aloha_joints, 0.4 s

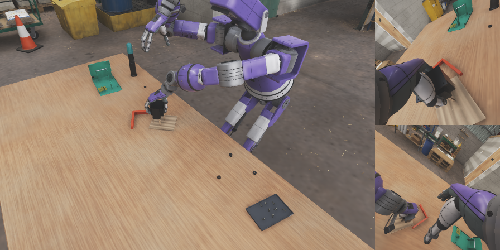R joints 121 53 -43 117 -103 113 -128, 470 -219 384, 0 0 -100, 100 0 0, 96, tips 15 -12 123, 21 106 124, 4 106 125, -13 107 122. L joints 129 2 -115 85 70 -39 53, 530 -159 81, -1 2 -100, -71 70 2, 60, tips 15 -12 125, 20 -87 128, 4 -86 125, -13 -87 122. Torso joints 360. Base. Camera 1013 750 845, -45 -61 -65, -80 60 0
[2.247, 0.033, -2.014, 1.477, 1.215, -0.689, 0.934, 0.62, 0.015, -0.012, 0.125, 0.020, -0.087, 0.128, 0.004, -0.086, 0.125, -0.013, -0.087, 0.122, 2.113, 0.928, -0.754, 2.046, -1.801, 1.967, -2.226, 1.00, 0.015, -0.012, 0.123, 0.021, 0.106, 0.124, 0.004, 0.106, 0.125, -0.013, 0.107, 0.122, 0.360, 0.000, 0.000, 0.000]

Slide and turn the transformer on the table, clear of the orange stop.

[2.268, 0.102, -2.010, 1.555, 1.183, -0.690, 0.958, 0.47, 0.019, -0.054, 0.112, 0.020, -0.078, 0.128, 0.004, -0.068, 0.122, -0.013, -0.081, 0.122, 2.117, 0.923, -0.755, 2.051, -1.799, 1.973, -2.219, 1.00, 0.015, -0.012, 0.123, 0.021, 0.106, 0.124, 0.004, 0.106, 0.125, -0.013, 0.107, 0.122, 0.360, 0.000, 0.000, -0.001]
